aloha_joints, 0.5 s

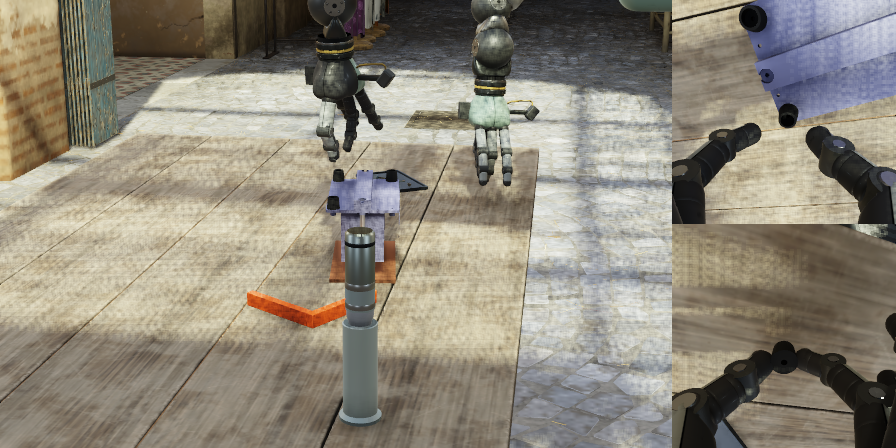R joints 74 79 -121 114 -42 -16 7, 320 -399 54, 3 10 -99, -33 94 8, 13, tips 0 -16 144, 23 77 145, 0 15 146, -23 78 145. L joints 88 1 -109 73 -67 6 58, 532 -60 172, -3 -8 -100, 26 96 -9, 32, tips 0 25 146, 23 -101 131, 0 -24 147, -23 -102 129. Torso joints 840. Camera 193 1647 568, 19 -94 -29, -98 -20 -1
[1.533, 0.016, -1.901, 1.274, -1.166, 0.112, 1.019, 0.25, 0.000, 0.025, 0.146, 0.023, -0.101, 0.131, 0.000, -0.024, 0.147, -0.023, -0.102, 0.129, 1.288, 1.379, -2.115, 1.985, -0.728, -0.279, 0.120, 0.11, 0.000, -0.016, 0.144, 0.023, 0.077, 0.145, 0.000, 0.015, 0.146, -0.023, 0.078, 0.145, 0.840]

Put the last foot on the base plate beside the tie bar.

[1.391, 0.502, -1.717, 1.635, -0.829, 0.286, 0.892, 0.27, 0.000, 0.027, 0.145, 0.023, -0.104, 0.128, 0.000, -0.025, 0.147, -0.023, -0.102, 0.130, 1.249, 1.466, -2.083, 2.026, -0.444, 0.085, -0.268, 0.00, 0.000, -0.008, 0.141, 0.023, 0.077, 0.145, 0.000, 0.003, 0.140, -0.023, 0.078, 0.145, 0.841]
